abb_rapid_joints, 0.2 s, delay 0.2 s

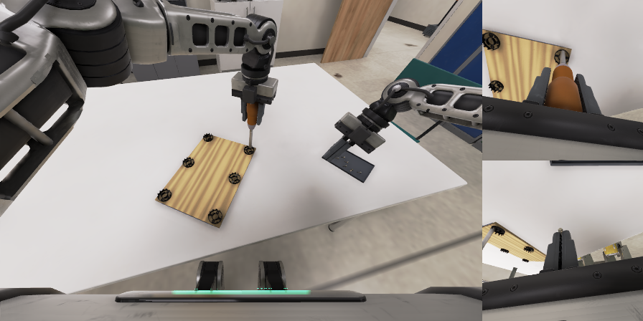R joints 89 62 -106 88 -56 73 51, 426 -268 80, -18 51 -84, -61 -73 -31, 2. L joints 102 -4 -113 53 -66 80 30, 523 -35 146, -1 1 -100, -39 -92 0, 37. Torso joints 351. Base. Head 0 52. Camera 115 0 457, 62 0 -79, 0 -100 0
T_ROB_R: MoveAbsJ [89.5,62.2,-106.2,88.1,-55.6,72.8,51.3], vmax, fine, tool0;
T_ROB_R: g_MoveTo 1.6;
T_ROB_L: MoveAbsJ [102.3,-4.4,-112.5,53.5,-65.5,79.9,30.2], vmax, fine, tool0;
T_ROB_L: g_MoveTo 36.6;
Set_torso [351.3];
Set_base [0.0,0.0,0.0];
Set_head [-0.1,52.0];

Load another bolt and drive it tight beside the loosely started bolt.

T_ROB_R: MoveAbsJ [78.5,59.3,-96.0,87.4,-46.3,72.4,4.8], vmax, fine, tool0;
T_ROB_R: g_MoveTo 0.0;
T_ROB_L: MoveAbsJ [102.4,-4.3,-112.5,53.5,-65.5,79.9,30.3], vmax, fine, tool0;
T_ROB_L: g_MoveTo 26.8;
Set_head [0.0,51.9];
